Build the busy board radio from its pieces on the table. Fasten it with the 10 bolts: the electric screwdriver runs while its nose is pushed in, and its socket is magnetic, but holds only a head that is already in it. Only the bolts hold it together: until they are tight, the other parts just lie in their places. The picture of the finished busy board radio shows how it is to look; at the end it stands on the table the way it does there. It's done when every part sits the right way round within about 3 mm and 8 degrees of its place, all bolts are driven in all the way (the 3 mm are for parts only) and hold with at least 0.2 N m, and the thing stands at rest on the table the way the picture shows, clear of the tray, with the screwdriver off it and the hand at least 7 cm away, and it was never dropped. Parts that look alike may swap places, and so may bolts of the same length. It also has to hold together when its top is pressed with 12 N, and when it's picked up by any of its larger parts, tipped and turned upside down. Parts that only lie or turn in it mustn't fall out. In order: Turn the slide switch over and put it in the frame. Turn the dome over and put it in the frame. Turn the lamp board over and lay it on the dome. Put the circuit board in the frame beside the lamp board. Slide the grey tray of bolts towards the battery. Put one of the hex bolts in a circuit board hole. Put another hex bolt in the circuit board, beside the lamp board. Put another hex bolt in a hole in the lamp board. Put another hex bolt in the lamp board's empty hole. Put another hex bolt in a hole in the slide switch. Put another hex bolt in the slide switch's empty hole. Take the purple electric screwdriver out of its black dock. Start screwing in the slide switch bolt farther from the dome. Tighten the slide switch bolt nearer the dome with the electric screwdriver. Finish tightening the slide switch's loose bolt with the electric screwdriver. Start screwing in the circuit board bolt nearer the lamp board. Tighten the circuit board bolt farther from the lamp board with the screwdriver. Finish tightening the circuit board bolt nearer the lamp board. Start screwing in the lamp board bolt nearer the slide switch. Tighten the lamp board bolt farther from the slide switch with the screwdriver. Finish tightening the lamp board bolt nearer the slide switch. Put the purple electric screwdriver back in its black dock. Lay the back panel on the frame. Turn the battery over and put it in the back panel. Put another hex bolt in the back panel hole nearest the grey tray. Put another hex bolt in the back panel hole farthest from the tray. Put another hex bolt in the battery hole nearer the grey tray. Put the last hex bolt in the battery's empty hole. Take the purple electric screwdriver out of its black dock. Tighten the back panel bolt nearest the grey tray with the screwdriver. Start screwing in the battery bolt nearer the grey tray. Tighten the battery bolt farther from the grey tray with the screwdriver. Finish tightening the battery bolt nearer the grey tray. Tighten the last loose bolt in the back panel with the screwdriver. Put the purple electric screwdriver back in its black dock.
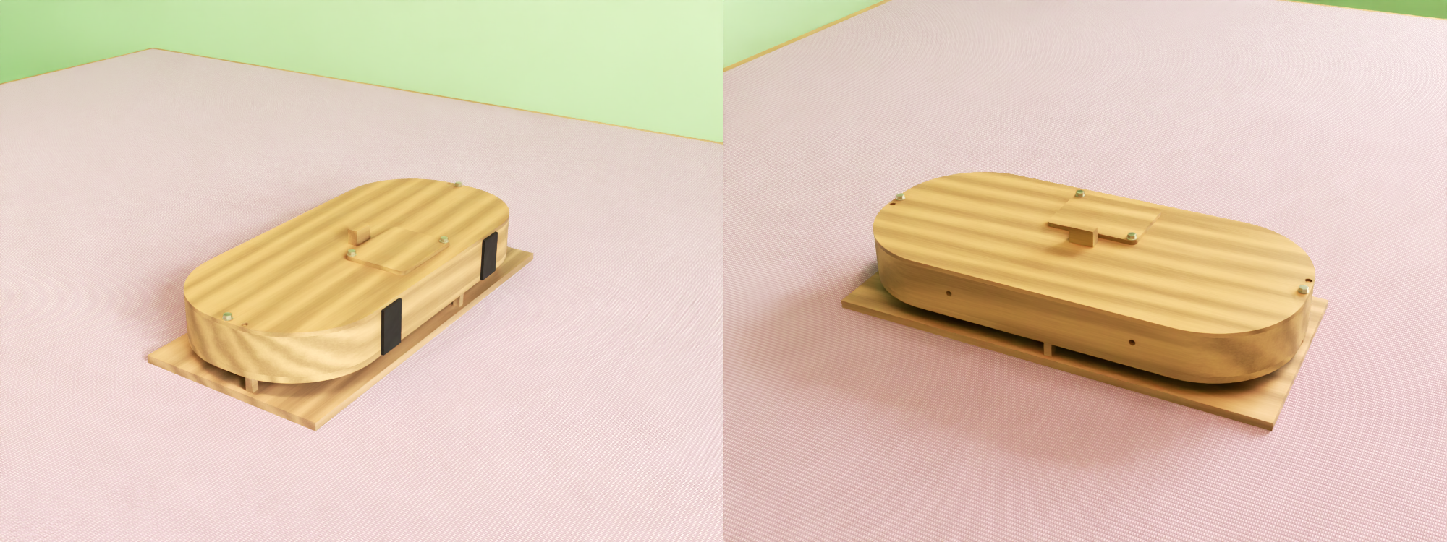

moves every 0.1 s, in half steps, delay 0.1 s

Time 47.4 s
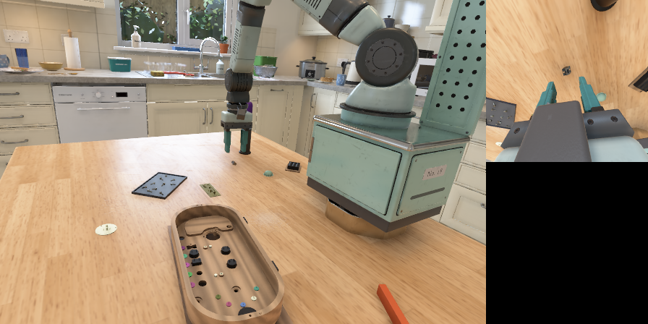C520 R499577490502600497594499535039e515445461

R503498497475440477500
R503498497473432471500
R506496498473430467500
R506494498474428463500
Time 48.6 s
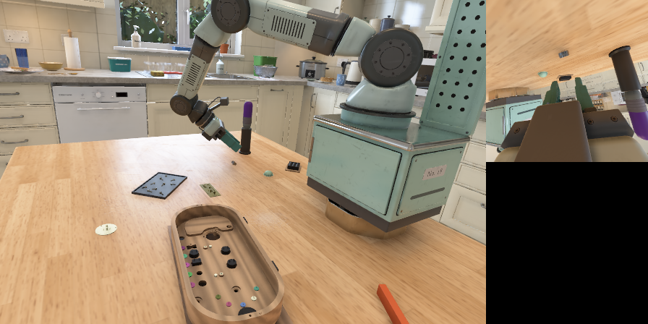C520 R502574491578561515483498598032e494475448

R498528507502480482500
R499530504503490490500
R502526499
R499518498
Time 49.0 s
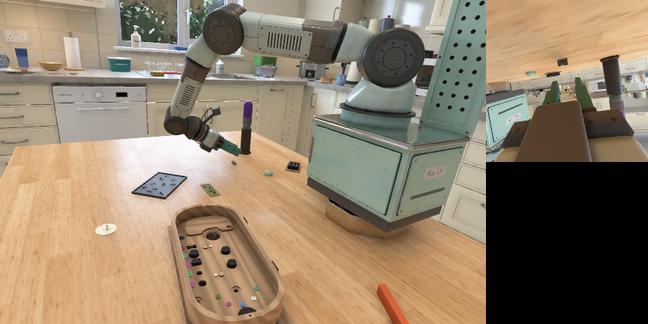C520 R501579493583547530466500594032e491486443

R499510498
hold
hold
hold
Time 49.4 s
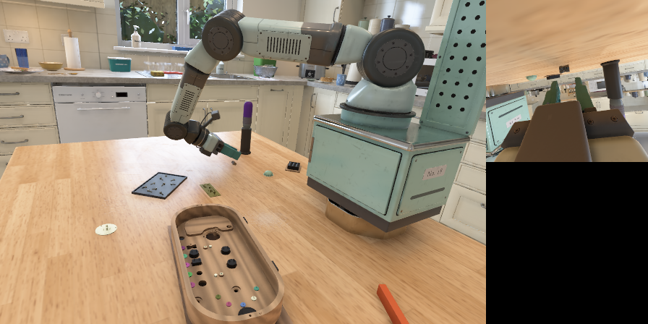C520 R501581492583547530466500594032e490489442

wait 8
R501504502
R501510502499498498500
R503518501
R503522501498496501500
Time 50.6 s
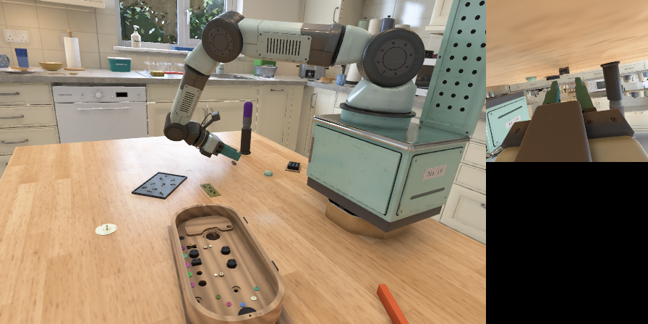C520 R502583493583547531465500594032e490490443

R501520504
R501516502
R501510502
R500504500
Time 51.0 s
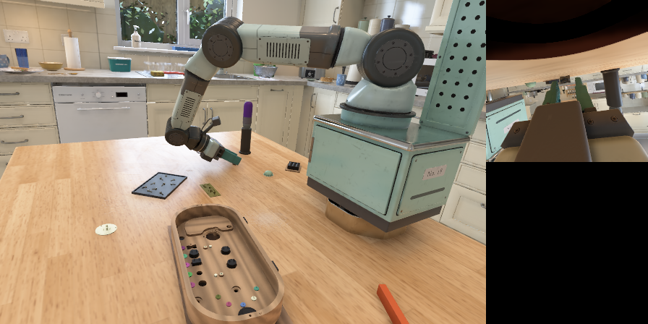C520 R502586493582547532464501593032e490493443

hold
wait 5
R500502500
R497506499
hold
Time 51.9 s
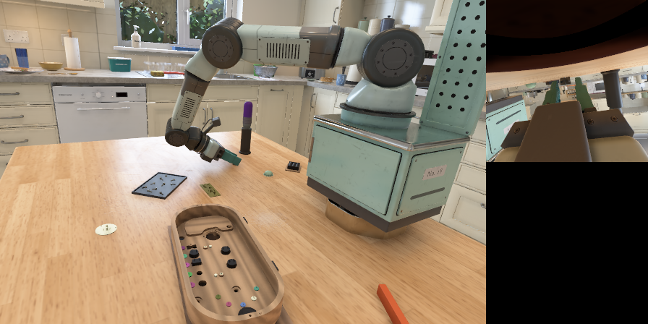C520 R502587493582547532464500593032e490494443

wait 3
R500500500500500500497
hold
hold
R500500500500500500497
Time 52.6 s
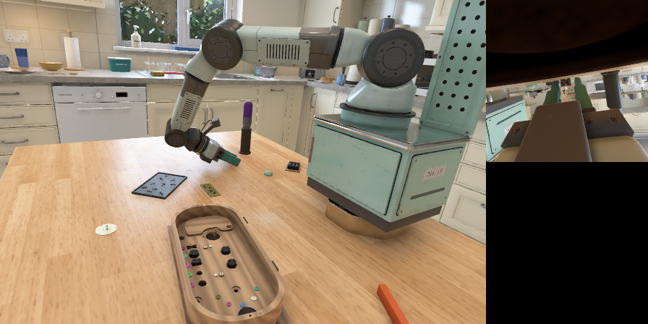C520 R502587493582547532464500593029e490494443

hold
R500500500500500500497
hold
R500500500500500500497
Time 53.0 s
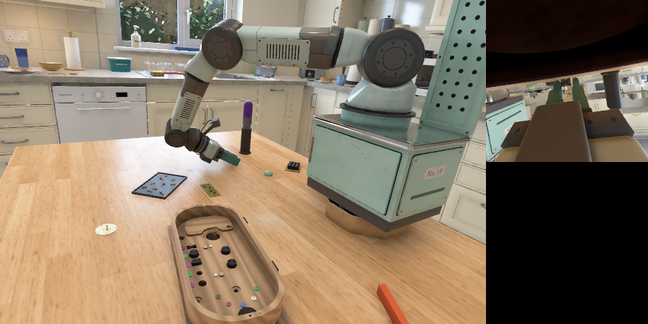C520 R502587493582547532464500593023e490494443

hold
R500500500500500500497
hold
R500500500500500500497
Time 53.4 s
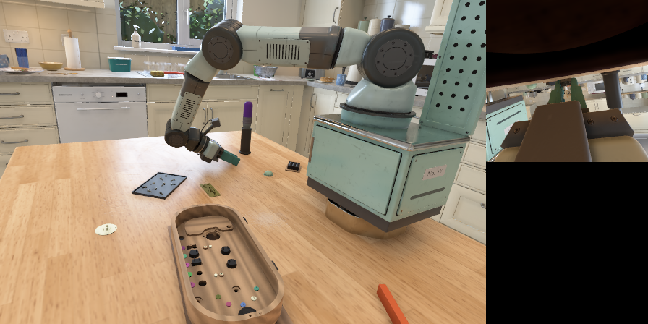C520 R502587493582547532464500593018e490494443

R500502500
hold
hold
R500502500500500500497
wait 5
Re497504491
hold
hold
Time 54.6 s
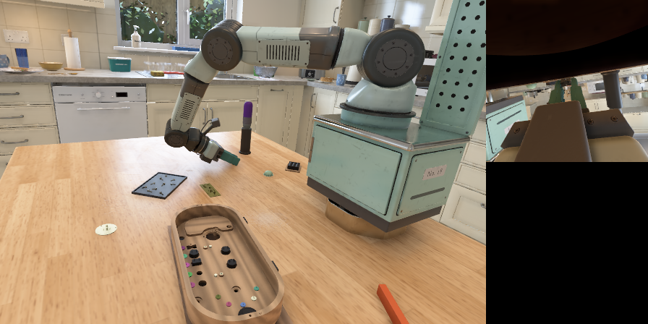C520 R502587493582547532464500593017e490494442

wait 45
R502498499
R502492499
R500484500499500504500
R499478498498500511500
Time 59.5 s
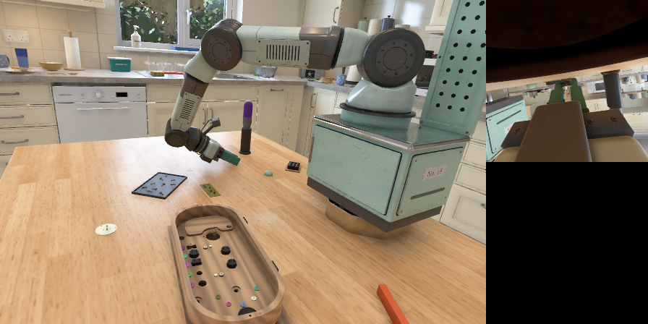C520 R502587493582547532464501593017e490494442

R501476497494502525500
R502480495491506541500
R501488496491510558500
R498498494488514574500
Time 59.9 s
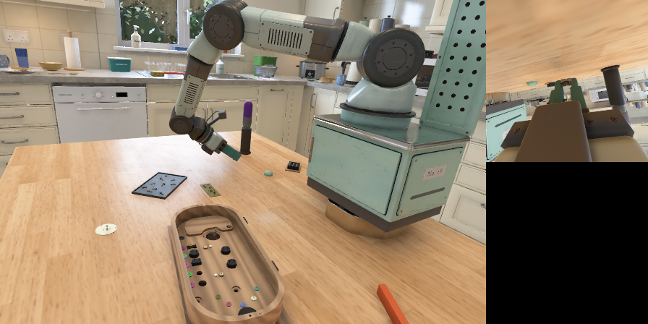C520 R502583492574561529465498594017e492480442

R495504493490520584500
R493504492492524590500
R491504493495528589500
R492500496497532588500
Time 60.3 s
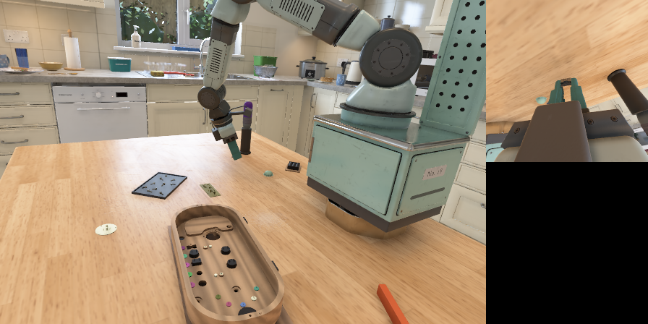C520 R501583491531593517482488598017e503455452

R492498501501536587500
R492494503505538585500
R492492503507540585500
R495490504508540582500
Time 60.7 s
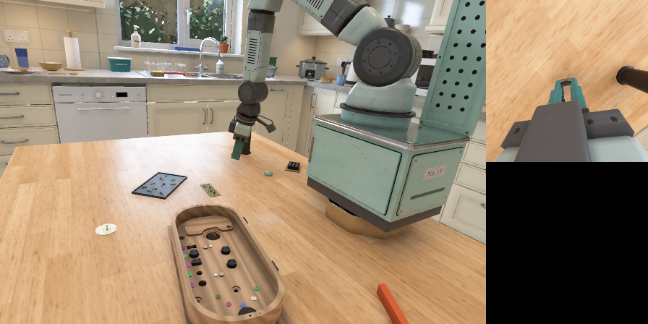C520 R500583491476595518515486598017e523446472

R498494505509536573500
R499502504509532562500
R499510503507524544500
R501516502504516528500
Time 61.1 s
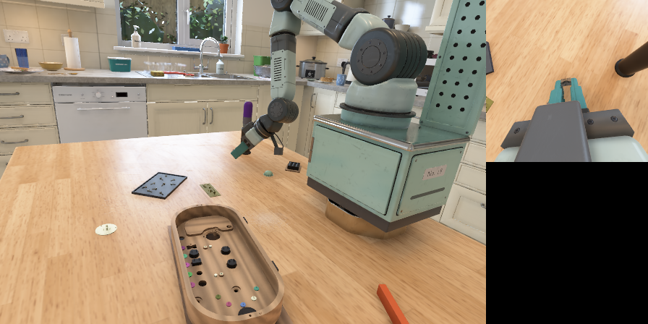C520 R500581492438569537548496588017e535465494

R500516500502508516500
R499514498
R499510498501500502500
hold
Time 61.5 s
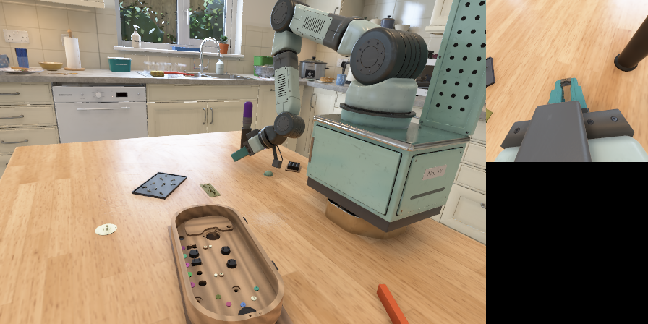C520 R500584492433562541553500585017e536471497

hold
hold
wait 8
R500502500500500500491
R500504500500500500491
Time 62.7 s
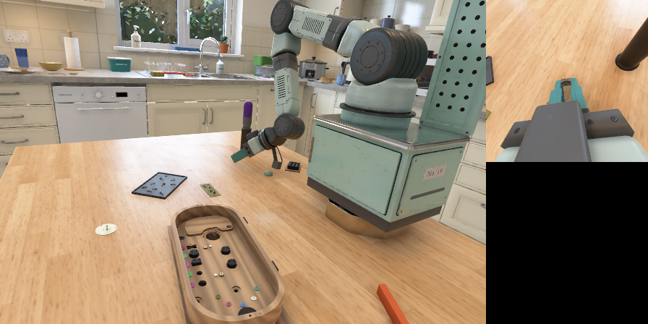C520 R500585492433562541552500585017e536472497

R500506500500500500491
R500510500
R499514498
R499512498
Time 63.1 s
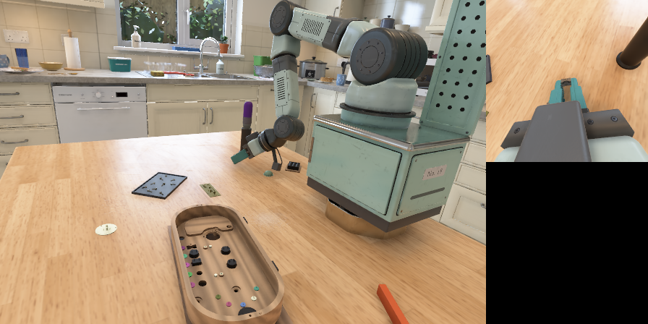C520 R500586492433562541552500585017e536474497

R499508498500500500514
R500504500500500500505
hold
hold
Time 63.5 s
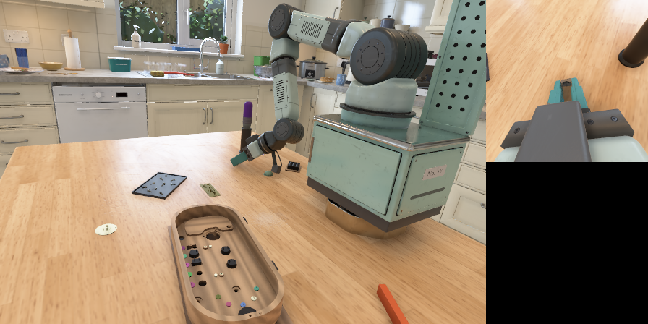C520 R500588492433562541552500585023e535476498

R500500500500500500510
hold
hold
hold
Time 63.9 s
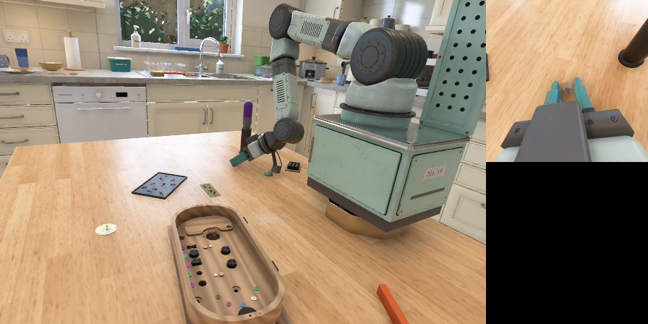C520 R500588492433562541552500585032e535476498

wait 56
R500498500
R500490500
R499478498
R499466498499500496500
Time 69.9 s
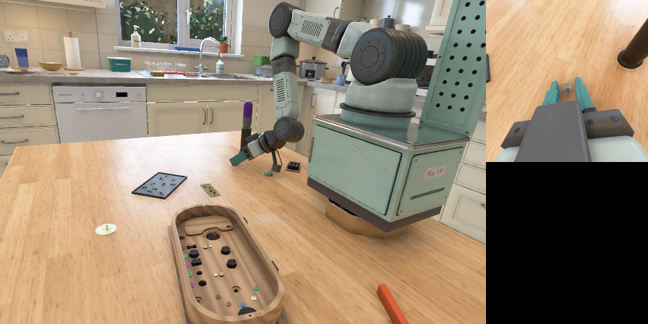C520 R500586492433562541552500585032e535475498

R498458501494498489530
R499456503490496478500
R499458503483496466500
R503470501474496452500
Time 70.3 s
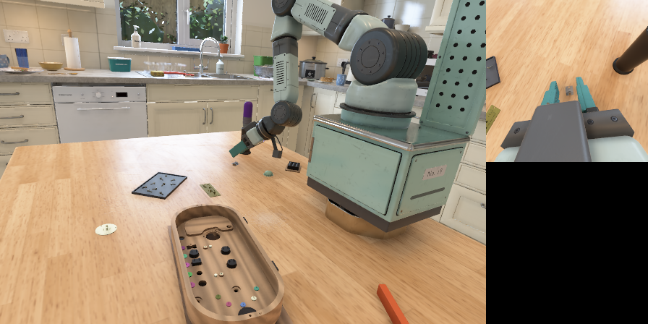C520 R499577492442573535550498586051e535454489

R503480503469498443500
R504486501465502438500
R503488497463506439500
R503496497467508448500
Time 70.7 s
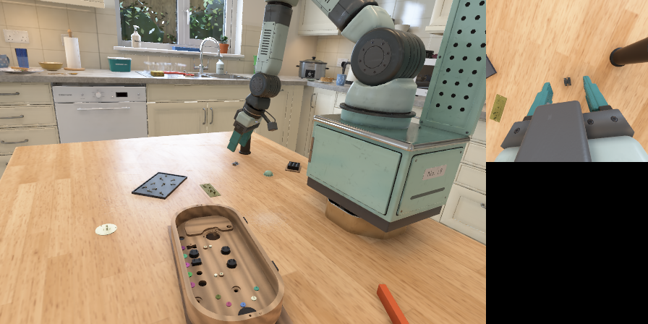C520 R500574492473594518550498587062e533440476

R501506497473506459500
R502516499482506473500
R500520500490504484500
R500518500495502491500
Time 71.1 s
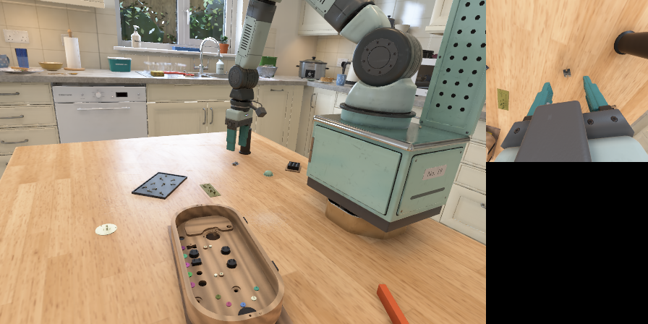C520 R500575491498600502554500584062e524440469

R500514500
R502508499
R500504500
hold
